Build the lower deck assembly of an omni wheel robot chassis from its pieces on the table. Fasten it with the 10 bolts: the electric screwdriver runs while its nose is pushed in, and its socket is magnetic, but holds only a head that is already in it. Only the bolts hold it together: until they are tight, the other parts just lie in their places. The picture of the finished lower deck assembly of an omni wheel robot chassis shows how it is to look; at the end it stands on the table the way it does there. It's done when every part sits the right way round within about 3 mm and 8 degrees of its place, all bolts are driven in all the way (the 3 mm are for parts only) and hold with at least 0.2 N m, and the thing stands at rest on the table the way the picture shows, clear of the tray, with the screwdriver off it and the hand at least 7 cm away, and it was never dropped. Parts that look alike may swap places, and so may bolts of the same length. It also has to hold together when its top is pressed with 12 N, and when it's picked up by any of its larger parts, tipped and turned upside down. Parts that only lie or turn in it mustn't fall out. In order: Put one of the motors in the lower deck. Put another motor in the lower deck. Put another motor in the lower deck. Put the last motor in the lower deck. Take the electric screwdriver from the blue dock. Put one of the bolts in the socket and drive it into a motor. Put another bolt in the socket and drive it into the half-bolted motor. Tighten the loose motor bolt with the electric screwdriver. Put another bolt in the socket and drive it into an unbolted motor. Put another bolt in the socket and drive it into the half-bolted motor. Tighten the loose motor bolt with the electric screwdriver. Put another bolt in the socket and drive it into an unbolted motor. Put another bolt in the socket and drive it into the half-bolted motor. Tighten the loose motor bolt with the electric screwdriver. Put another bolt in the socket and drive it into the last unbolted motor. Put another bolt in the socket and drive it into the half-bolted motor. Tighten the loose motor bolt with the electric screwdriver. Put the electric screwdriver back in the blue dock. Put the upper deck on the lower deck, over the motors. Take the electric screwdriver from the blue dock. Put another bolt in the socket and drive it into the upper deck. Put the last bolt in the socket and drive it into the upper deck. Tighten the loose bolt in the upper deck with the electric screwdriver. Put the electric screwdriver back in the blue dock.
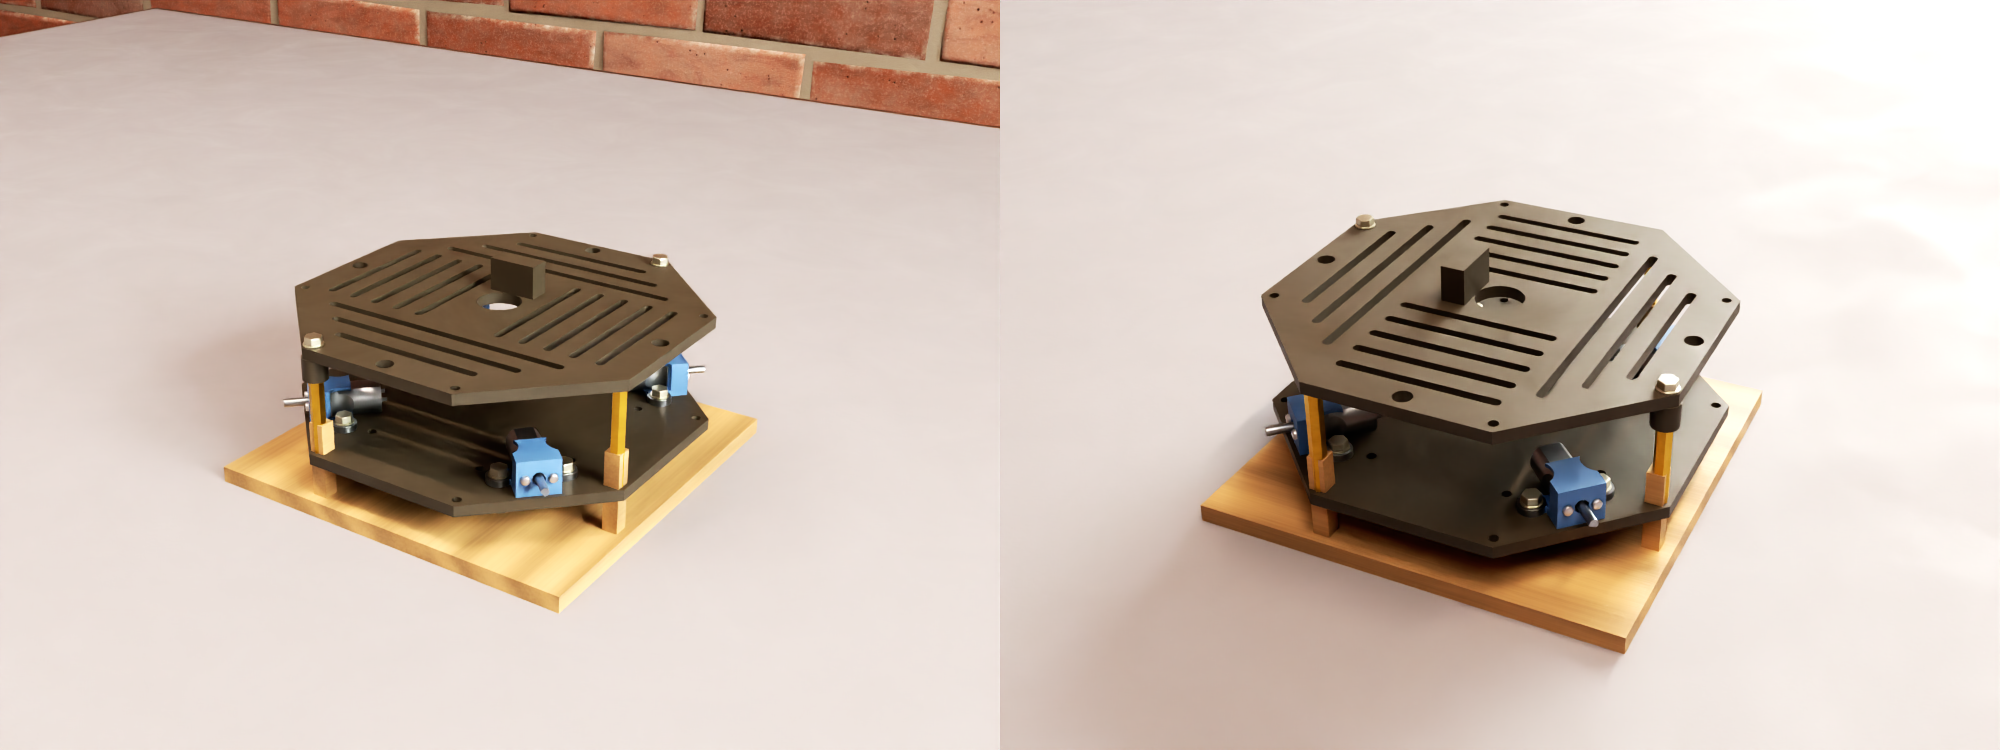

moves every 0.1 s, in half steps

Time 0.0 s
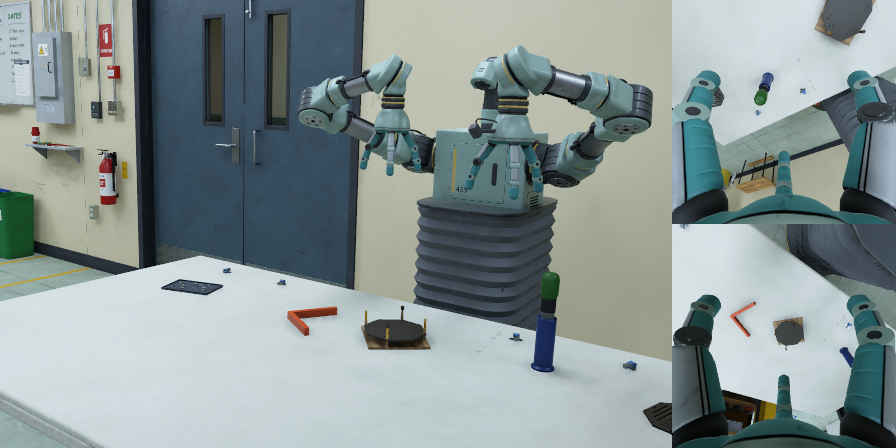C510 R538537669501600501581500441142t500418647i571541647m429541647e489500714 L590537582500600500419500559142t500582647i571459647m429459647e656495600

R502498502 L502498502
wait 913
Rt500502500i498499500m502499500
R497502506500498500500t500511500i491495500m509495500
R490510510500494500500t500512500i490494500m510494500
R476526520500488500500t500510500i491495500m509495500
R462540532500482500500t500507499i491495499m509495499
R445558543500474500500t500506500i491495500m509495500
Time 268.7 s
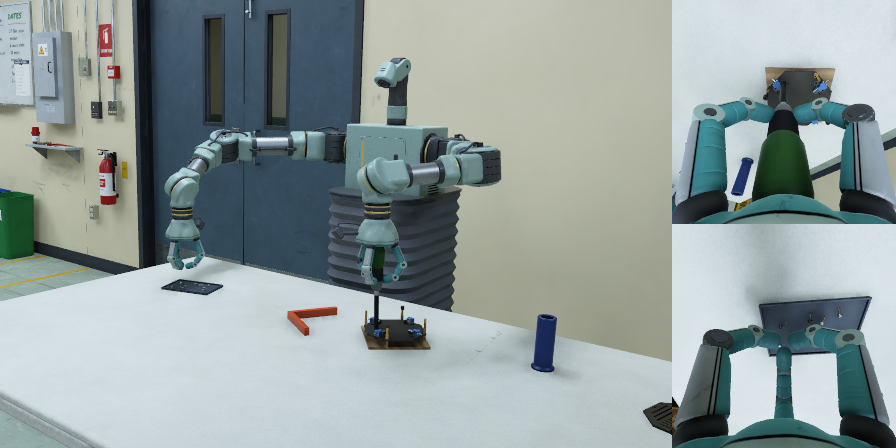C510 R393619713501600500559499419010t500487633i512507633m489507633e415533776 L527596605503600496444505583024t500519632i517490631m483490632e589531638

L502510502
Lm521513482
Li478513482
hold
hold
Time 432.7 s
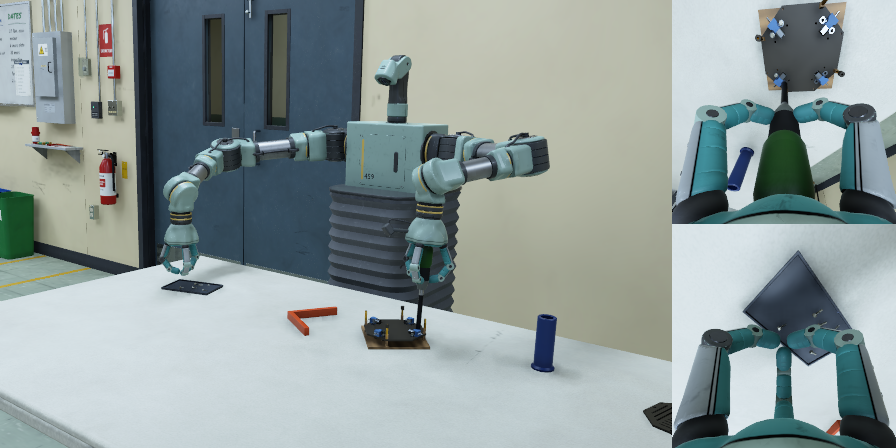C510 R395621702500600501600500495010t500487632i511506632m489506633e418539766 L553596607494600495450502586024t500520631i515489632m481492632e618524642

hold
L502496502
hold
L499496504
L499496504
hold
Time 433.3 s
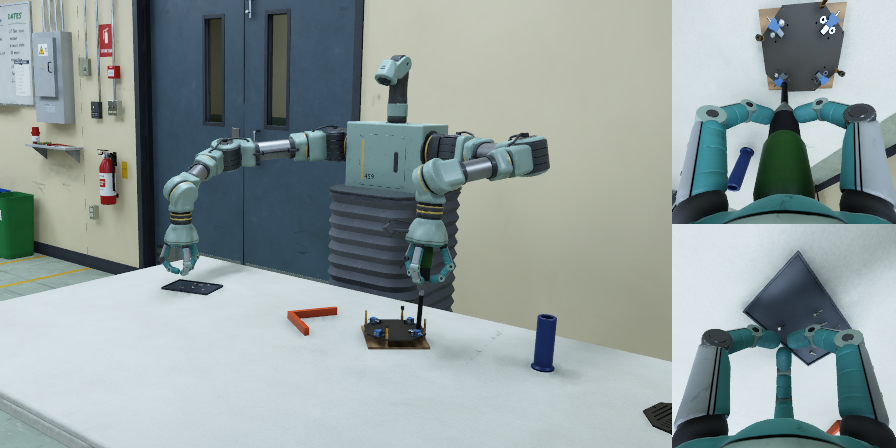C510 R395621702500600501600500495010t500487632i511506632m489506633e418539766 L553596607494600495450502586024t500520631i515489632m481492632e618524642

L500498502
hold
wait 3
L503498505
hold
hold
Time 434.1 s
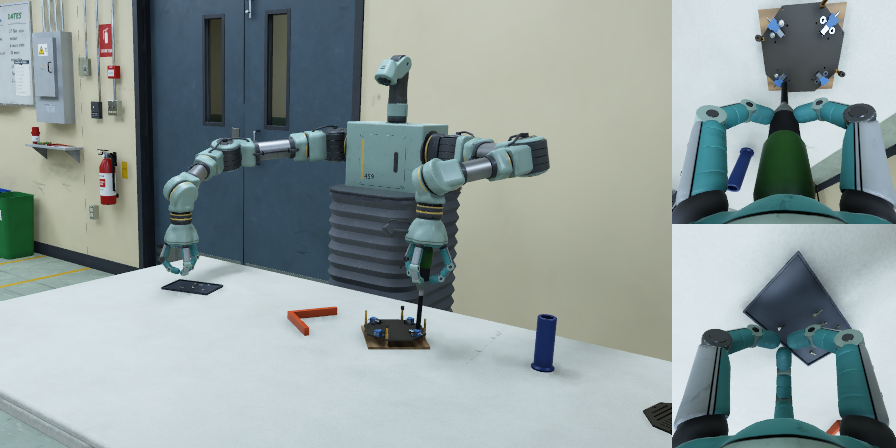C510 R395621702500600501600500495010t500487632i511506632m489506633e418539766 L553596607494600495450502586024t500520631i515489632m481492632e618525642

L499498504
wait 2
L500498502
L502498500
Lt500486490
hold
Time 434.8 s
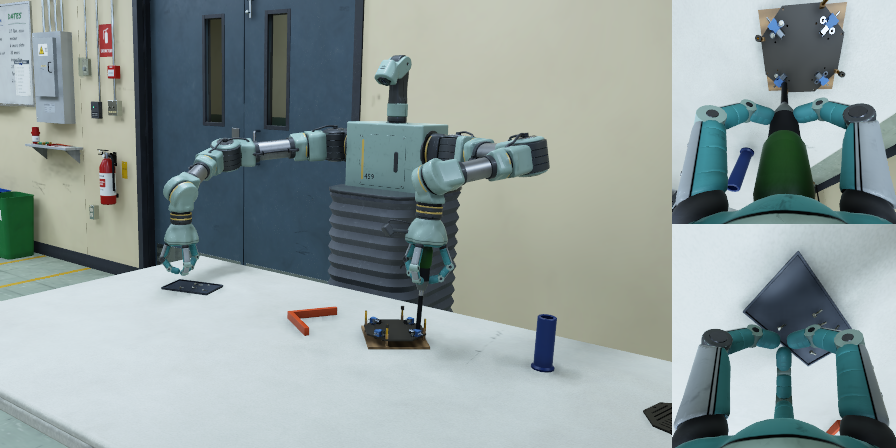C510 R395621702500600500600500495010t500487632i511506632m489506633e418539766 L552596607494600494450502586024t500520631i515489632m481492632e618525642

hold
L501498504
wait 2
L502496502
L502498502
hold
